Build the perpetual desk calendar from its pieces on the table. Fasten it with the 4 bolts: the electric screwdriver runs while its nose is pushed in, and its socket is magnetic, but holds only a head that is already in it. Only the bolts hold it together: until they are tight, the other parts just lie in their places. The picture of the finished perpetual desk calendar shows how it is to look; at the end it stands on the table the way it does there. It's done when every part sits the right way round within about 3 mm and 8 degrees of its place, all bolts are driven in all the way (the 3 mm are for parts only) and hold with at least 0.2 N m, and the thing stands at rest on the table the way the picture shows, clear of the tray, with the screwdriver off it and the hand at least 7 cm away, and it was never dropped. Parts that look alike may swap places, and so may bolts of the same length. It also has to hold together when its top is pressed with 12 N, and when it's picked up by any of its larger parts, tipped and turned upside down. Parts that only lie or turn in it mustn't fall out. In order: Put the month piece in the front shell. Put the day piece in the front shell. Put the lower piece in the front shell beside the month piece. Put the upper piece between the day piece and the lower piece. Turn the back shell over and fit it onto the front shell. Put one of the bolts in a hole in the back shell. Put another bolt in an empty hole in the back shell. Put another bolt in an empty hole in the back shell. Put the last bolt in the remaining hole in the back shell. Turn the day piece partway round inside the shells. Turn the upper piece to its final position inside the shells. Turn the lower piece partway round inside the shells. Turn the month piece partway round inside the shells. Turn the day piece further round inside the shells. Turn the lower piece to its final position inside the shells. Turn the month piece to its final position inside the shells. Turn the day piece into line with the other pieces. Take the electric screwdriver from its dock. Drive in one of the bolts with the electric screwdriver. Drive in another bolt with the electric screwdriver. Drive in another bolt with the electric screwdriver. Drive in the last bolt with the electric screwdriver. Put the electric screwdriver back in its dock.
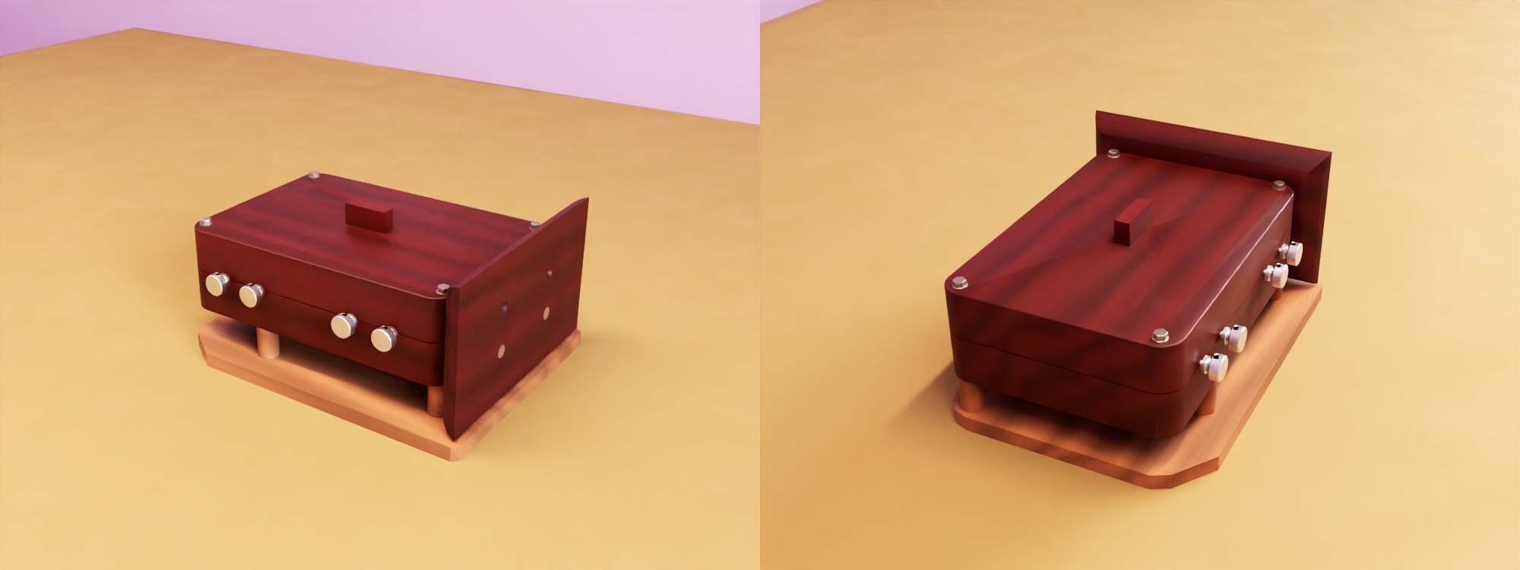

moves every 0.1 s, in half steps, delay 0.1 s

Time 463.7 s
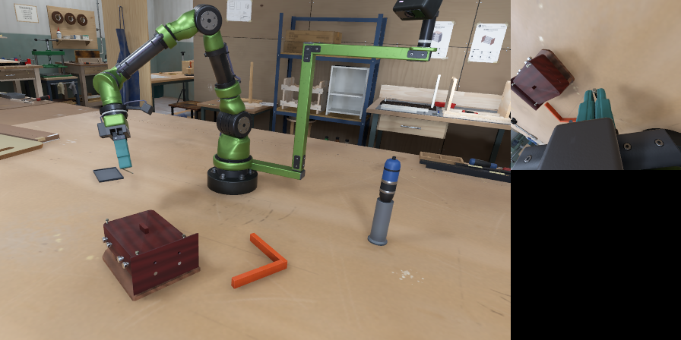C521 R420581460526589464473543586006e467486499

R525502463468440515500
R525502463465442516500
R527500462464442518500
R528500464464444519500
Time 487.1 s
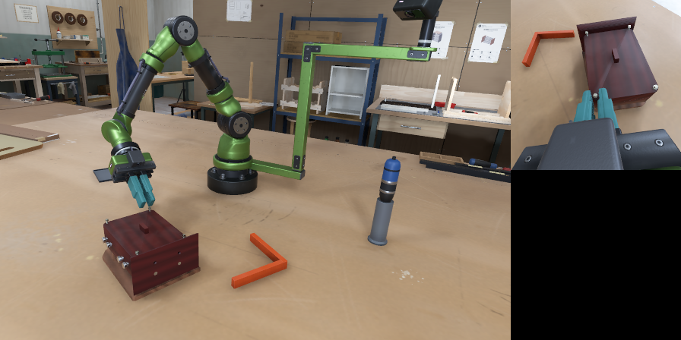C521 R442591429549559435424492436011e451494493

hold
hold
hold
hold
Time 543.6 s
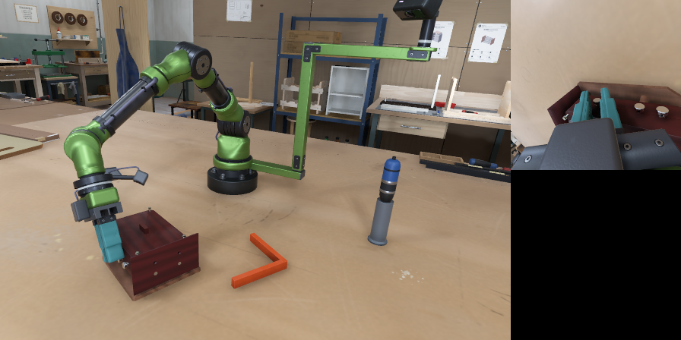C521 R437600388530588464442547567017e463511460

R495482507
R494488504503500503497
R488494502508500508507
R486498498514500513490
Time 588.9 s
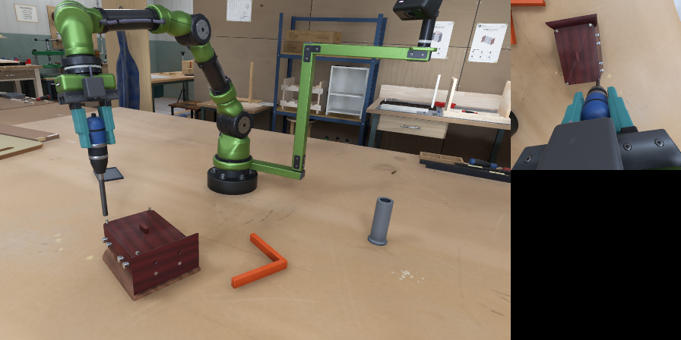C521 R425552411515598484428500431035e460494484

R503510499
R500504500
hold
hold
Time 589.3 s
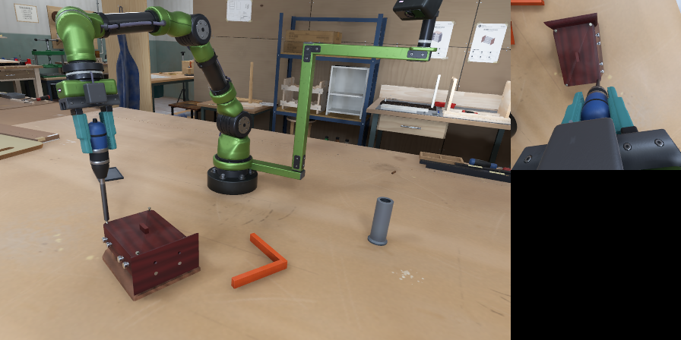C521 R426553411515598485428500431035e460494484

hold
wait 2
R500502500
R500508500
R500512500
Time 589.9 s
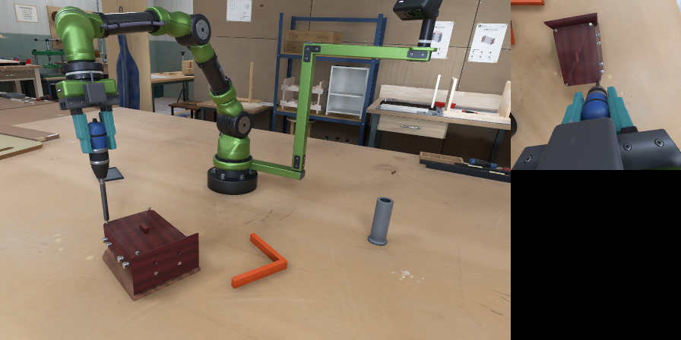C521 R426554411515598485428500431035e460494484

R500512500
R500510500
R500510500
R501512498
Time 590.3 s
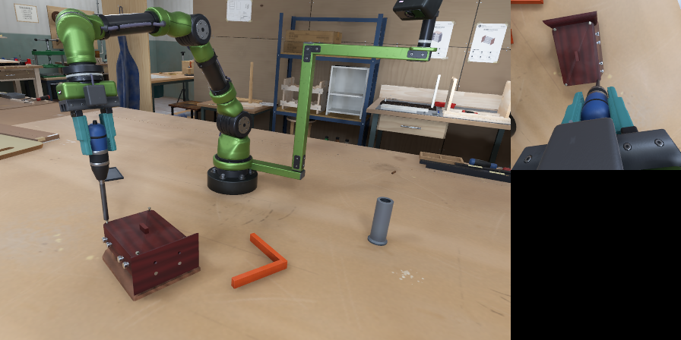C521 R426554411515598485427500431035e460494484

R501514498
hold
R501514498
R500510500
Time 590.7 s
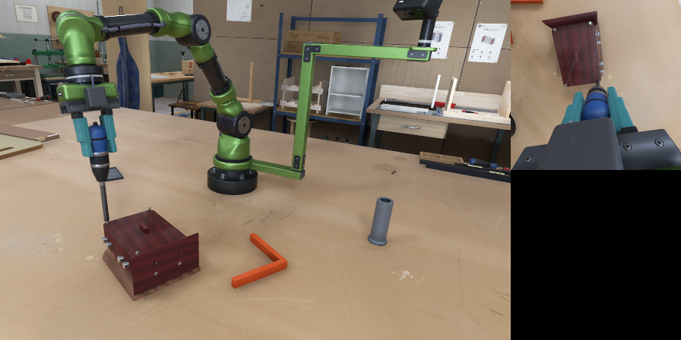C521 R426555411515598485428500431035e460494484

R500512500
hold
R500514500
hold
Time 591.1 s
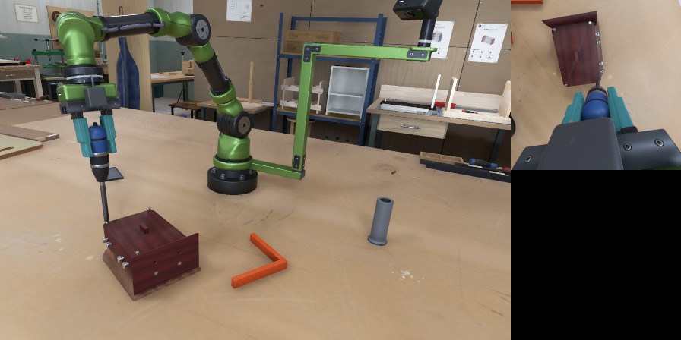C521 R426555411515598485428500431035e460494484

R501516498
hold
hold
R500514500
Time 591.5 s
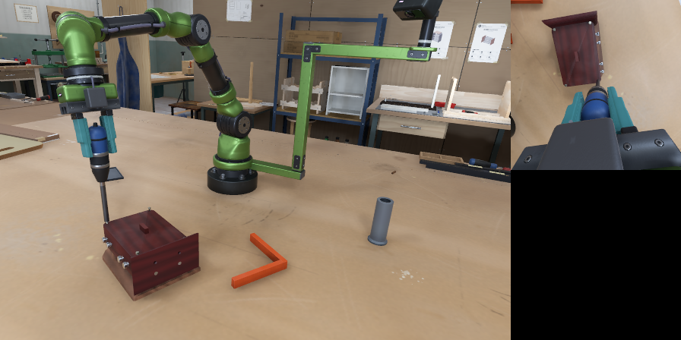C521 R426556411515598485428500431035e460494484

hold
hold
hold
R500516500
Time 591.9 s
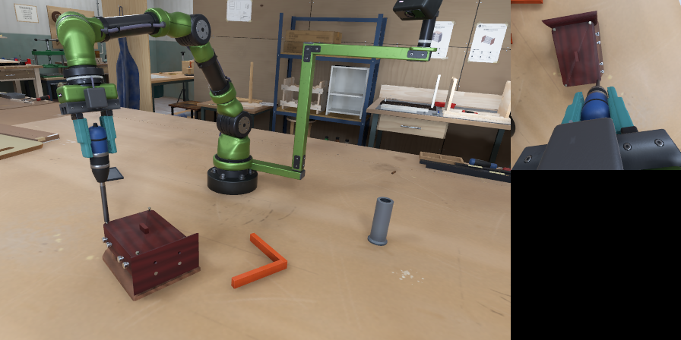C521 R426556411515598485428500431035e460494484

hold
hold
hold
R501514498
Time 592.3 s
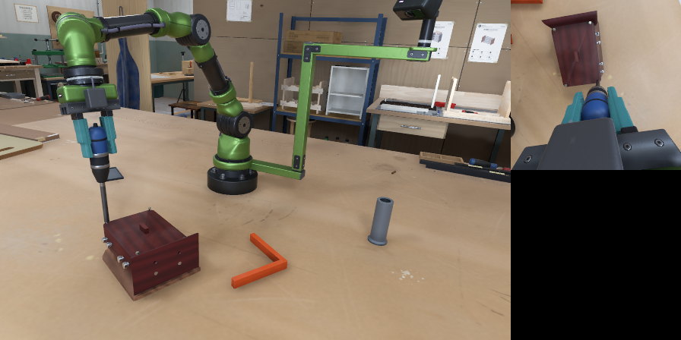C521 R426556411515598485428500431035e460494484

hold
hold
R500516500
hold
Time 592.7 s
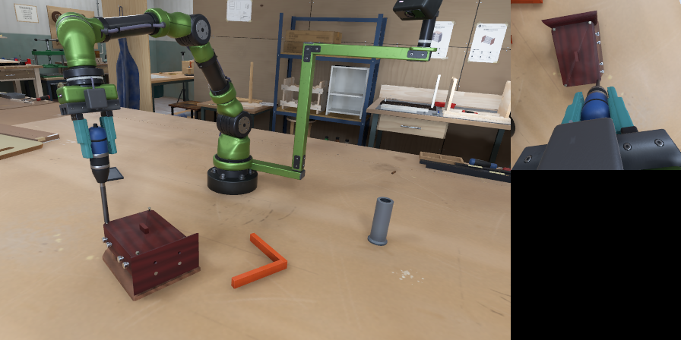C521 R426556411515598485428500431035e460494484

hold
hold
hold
hold
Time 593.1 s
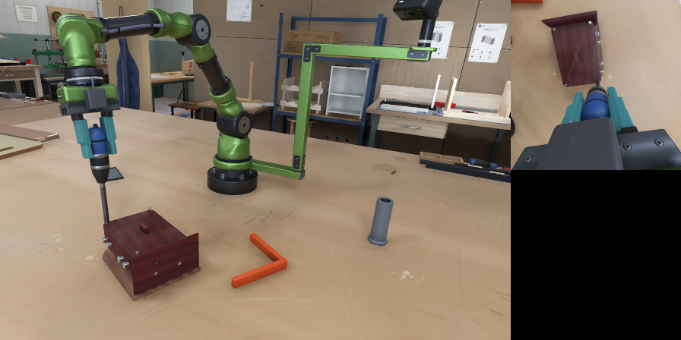C521 R426556411515598485428500431035e460494484

hold
hold
hold
hold
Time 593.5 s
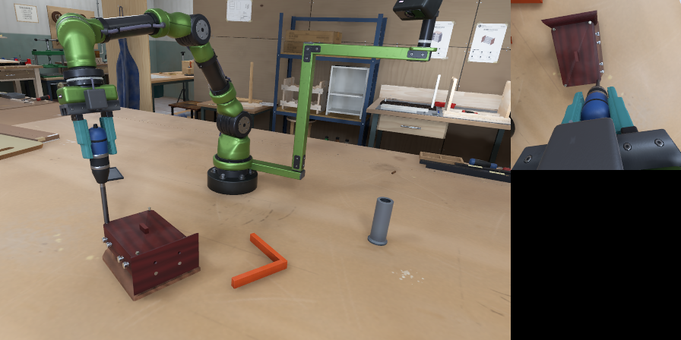C521 R426556411515598485428500431035e460494484

hold
R500516500
hold
hold
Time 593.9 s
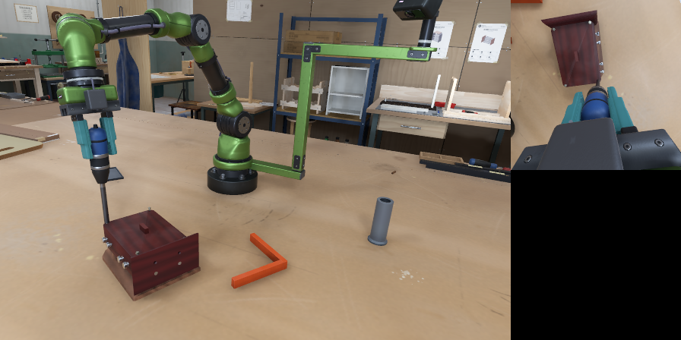C521 R426556411515598485428500431035e460494484

hold
hold
hold
hold
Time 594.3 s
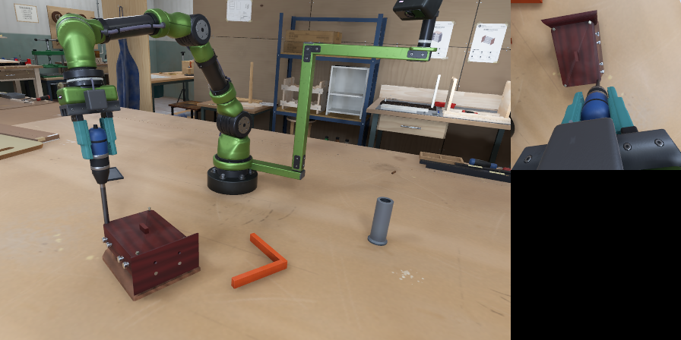C521 R426556411515598485428500431035e460494484

R501516498
hold
hold
R500516500
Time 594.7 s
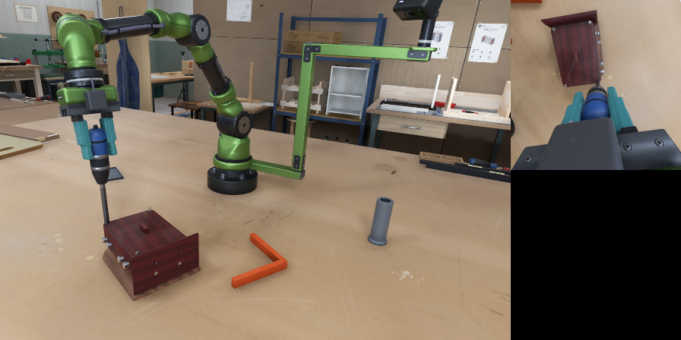C521 R426557411515598485428500431035e460494484

hold
hold
hold
hold
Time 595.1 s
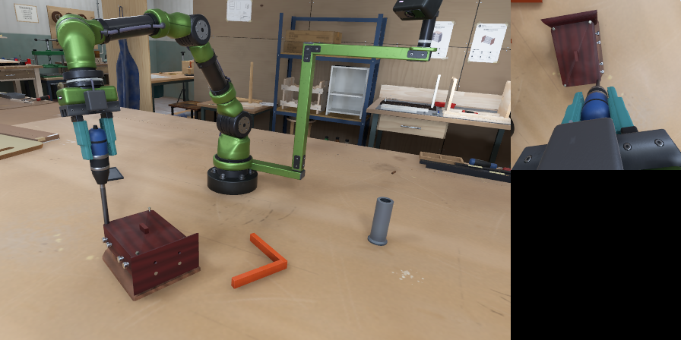C521 R426557411515598485428500431035e460494484

hold
hold
hold
hold
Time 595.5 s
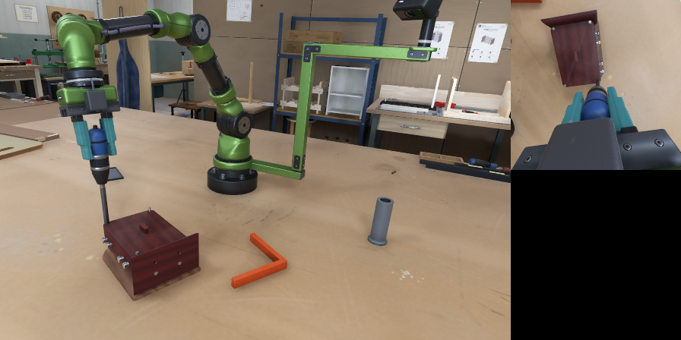C521 R426557411515598485428500431035e460494484

hold
hold
hold
hold
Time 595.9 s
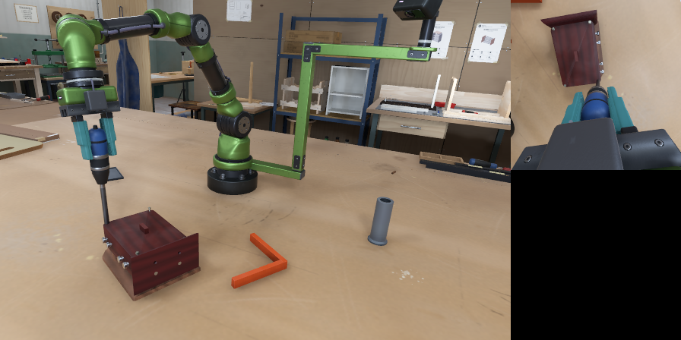C521 R426557411515598485428500431035e460494484

Re491500507
hold
R500512500
R500508500500498500500
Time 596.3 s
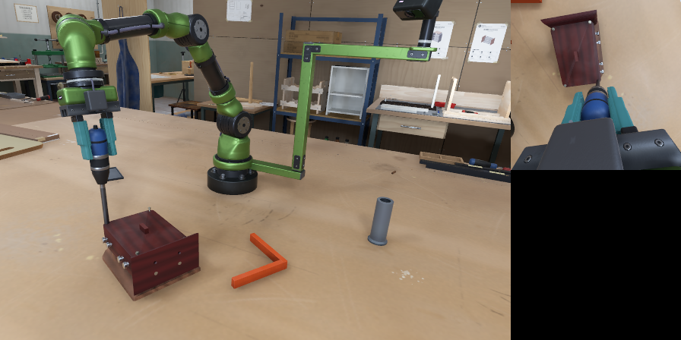C521 R426557411515598485428500431035e459494485

R500506500
R499502502500496500500
R497502501
R497502501500496500500
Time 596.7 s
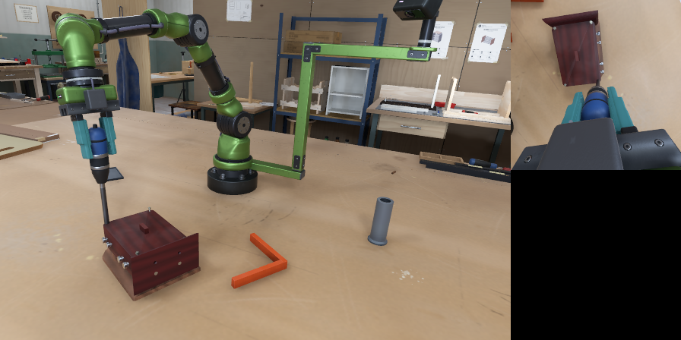C521 R426556411516598485429500430035e458494485

hold
R499500502499498502500
R498500499499496502500
R498498499
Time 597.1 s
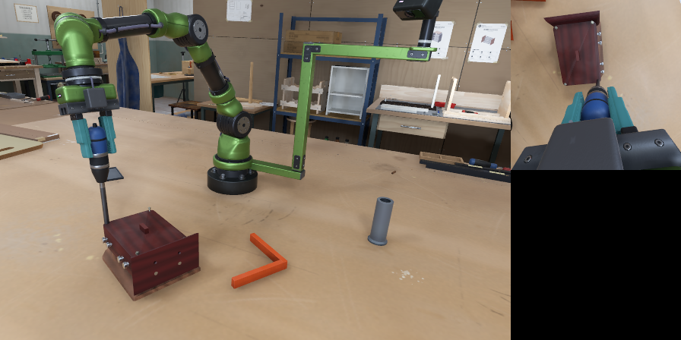C521 R425556411516597484431500428035e458494485

R498496499
R498494499499498502500
R498492499
R498490499
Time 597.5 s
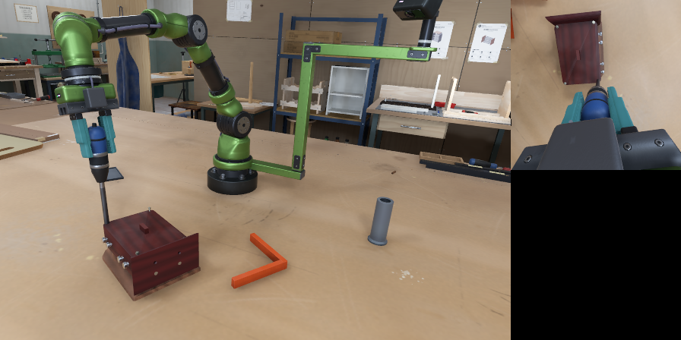C521 R425556411517597485432501427035e458495484

hold
hold
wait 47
R499496502
R503488503
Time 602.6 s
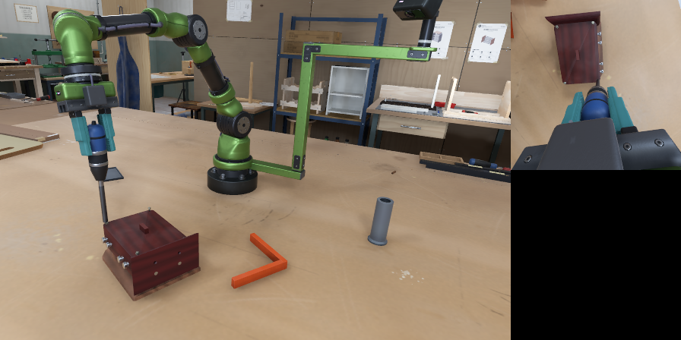C521 R425555411516598485432500427035e458494485

R507476505
R517474516500502500500
R531482528500504500500
R545484538500504500500
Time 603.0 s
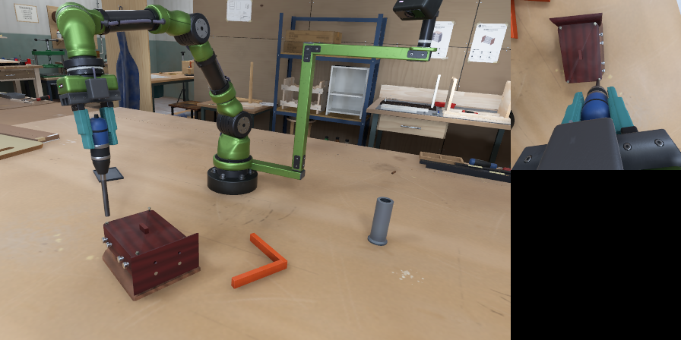C521 R427551413516598485432500427035e460493487

R555482545502504501500
R554482547503506499500
R549486543501506498500
R536490533
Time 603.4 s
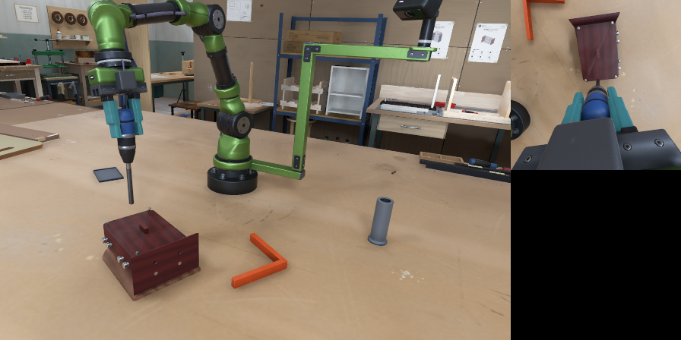C521 R438548422515598484429500430035e470486496

R524494521
R511496511
hold
hold
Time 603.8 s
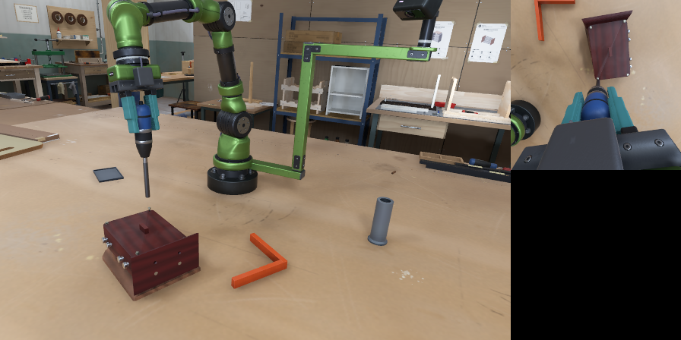C521 R444547427515598484428500431035e475484502

hold
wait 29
R502504501
R502510501
R502516501
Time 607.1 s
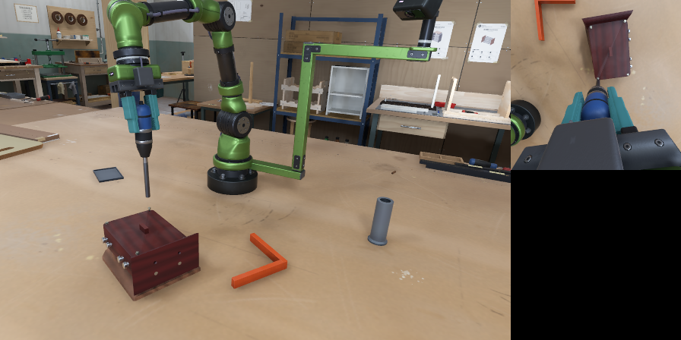C521 R444547427515598484428500431035e475484502

R502522501
R502522501
R502516501
R500508500
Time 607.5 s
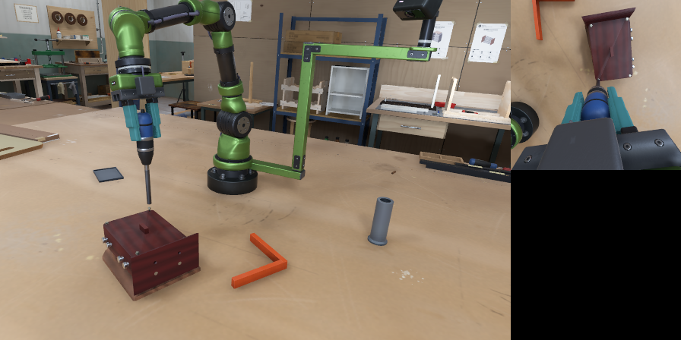C521 R444552427515598484428500431035e475484502

hold
R500500500
hold
hold
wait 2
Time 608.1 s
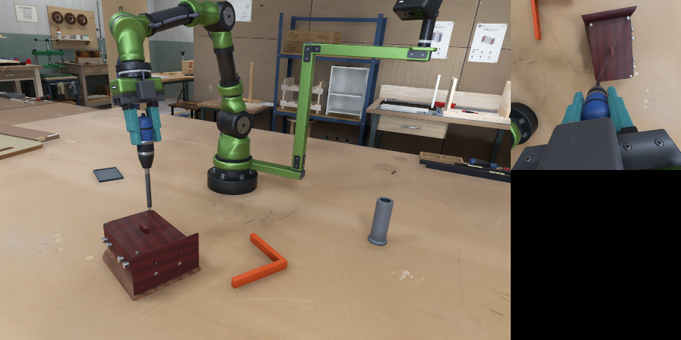C521 R444553427515598484428500431035e475484501

R500500500
R500504500
R500508500
R500508500
R500510500
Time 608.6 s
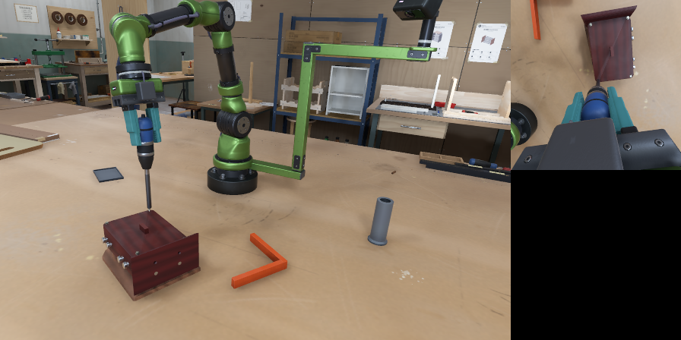C521 R444554427515598484428500431035e475484501

hold
hold
R500506500
R500508500
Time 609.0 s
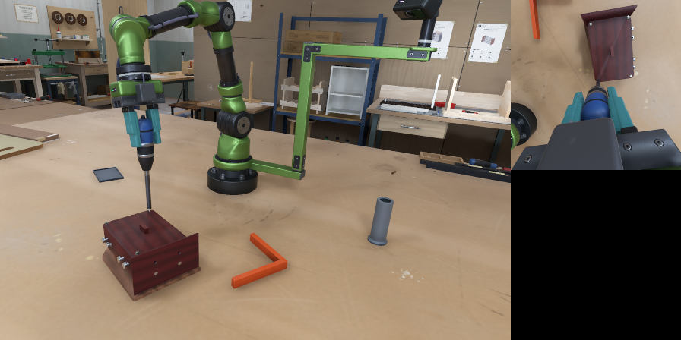C521 R444554427515598484428500431035e475484501

hold
R500508500
hold
R500510500
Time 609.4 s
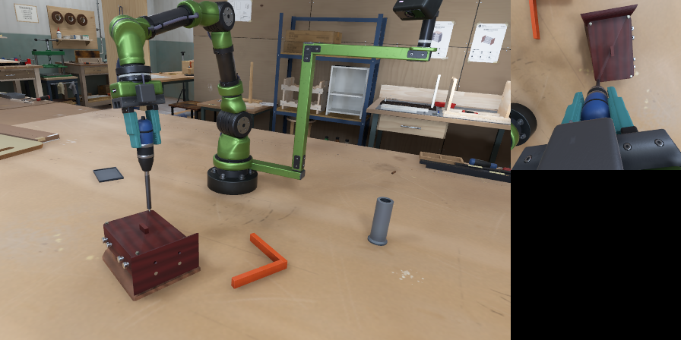C521 R444555427515598484428500431035e474484501

hold
hold
hold
R502508501
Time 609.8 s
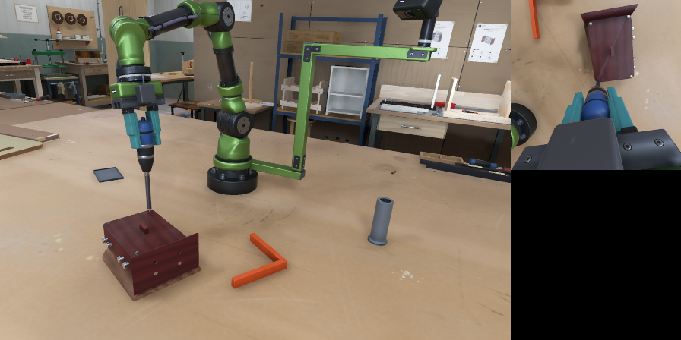C521 R444555427515598484428500431035e474484501

R502510501
hold
hold
hold
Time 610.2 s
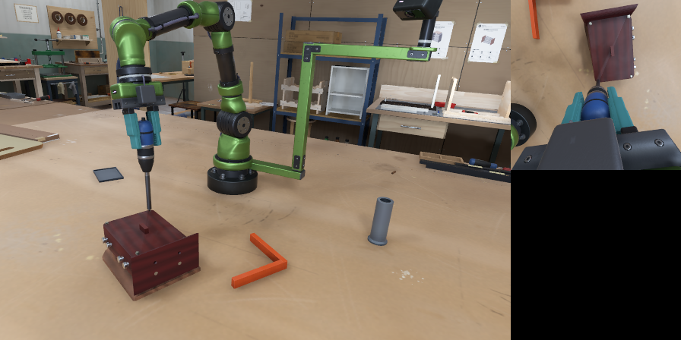C521 R444555427515598484428500431035e474484501

R500510500
hold
hold
hold
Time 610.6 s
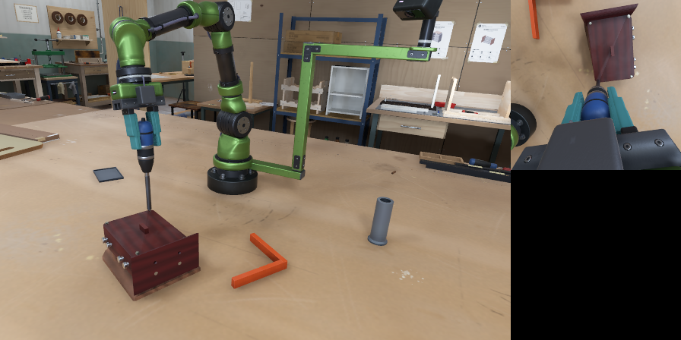C521 R444556427515598484428500431035e474484501

R500510500
hold
hold
R502510501
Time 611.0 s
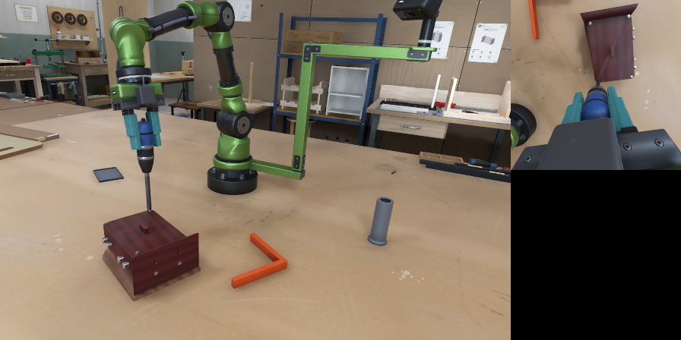C521 R444556427515598484428500431035e474484501

hold
hold
R500510500
hold
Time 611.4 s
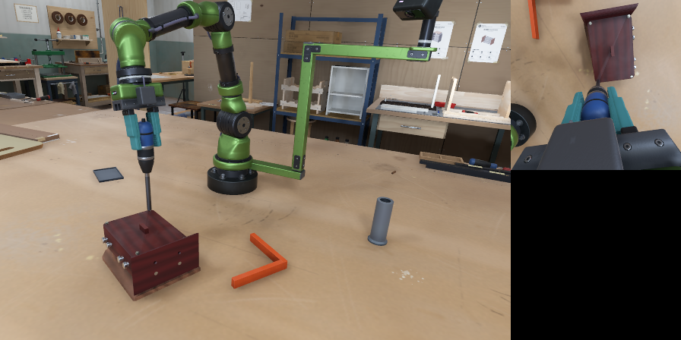C521 R444556427515598484428500431035e474484501

hold
hold
hold
R502510501
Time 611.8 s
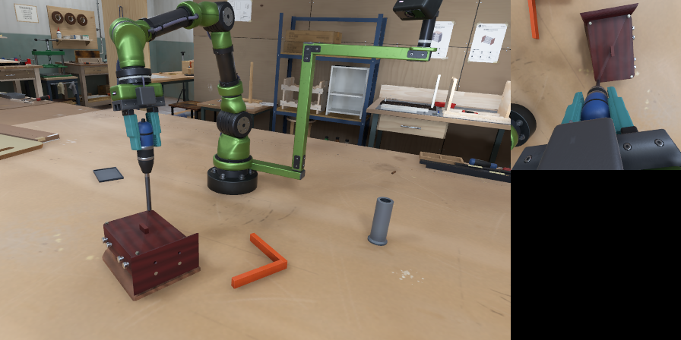C521 R444556427515598484428500431035e474484501

hold
R500510500
hold
hold
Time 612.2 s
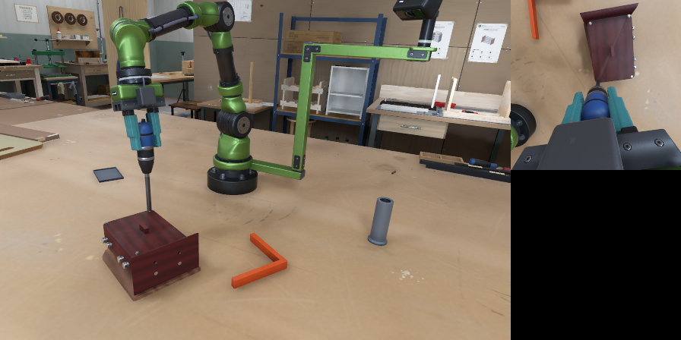C521 R444556427515598484428500431035e474484501

R501510503
hold
R500512500
hold
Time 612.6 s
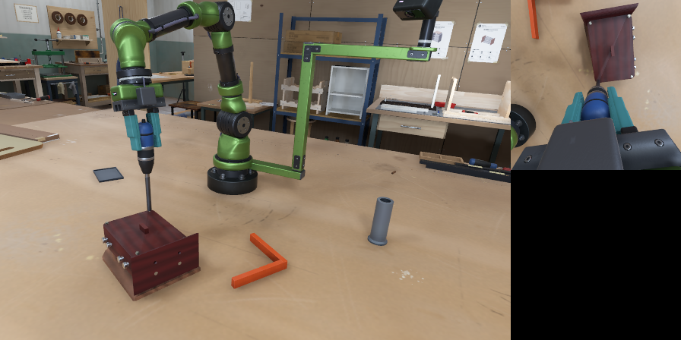C521 R444556427515598484428500431035e474484501

R500510500500500500500
hold
hold
R500510500
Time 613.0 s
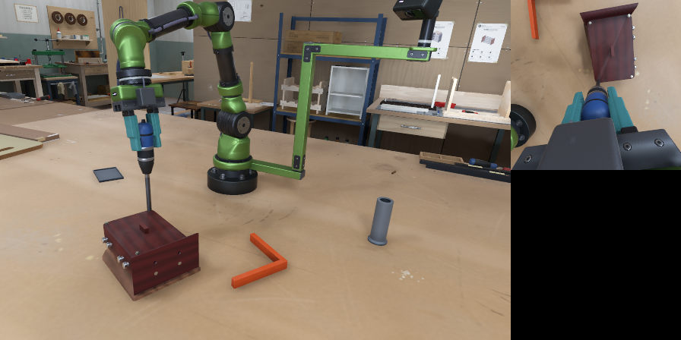C521 R444557427515598484428500431035e474484501

hold
R500512500
hold
hold
